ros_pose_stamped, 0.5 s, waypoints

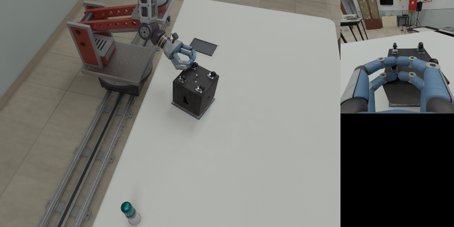R 660 -543 198, 90 -33 -28, -34 -94 0, 0, tips 19 -7 130, 18 6 129, -18 9 131, -18 -8 130. Base. Camera 777 -1320 1001, -15 52 -84, 96 27 0
pose: {position: {x: 0.6596, y: -0.5430, z: 0.1978}, orientation: {x: 0.786, y: -0.138, z: 0.592, w: 0.107}}
gripper: {position: 0.0000}
thumb: {thumb_x: 0.0185, thumb_y: -0.0072, thumb_z: 0.1299}
index: {index_x: 0.0184, index_y: 0.0064, index_z: 0.1294}
middle: {middle_x: -0.0184, middle_y: 0.0088, middle_z: 0.1305}
ring: {ring_x: -0.0184, ring_y: -0.0081, ring_z: 0.1304}
base: {forward: 0.0000, left: 0.0000, turn_left: 0.000}

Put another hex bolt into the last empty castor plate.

pose: {position: {x: 0.6593, y: -0.5421, z: 0.1992}, orientation: {x: 0.787, y: -0.138, z: 0.592, w: 0.107}}
thumb: {thumb_x: 0.0183, thumb_y: -0.0079, thumb_z: 0.1295}
index: {index_x: 0.0184, index_y: 0.0066, index_z: 0.1287}
middle: {middle_x: -0.0184, middle_y: 0.0069, middle_z: 0.1295}
ring: {ring_x: -0.0184, ring_y: -0.0057, ring_z: 0.1287}
base: {forward: 0.0000, left: 0.0004, turn_left: 0.000}
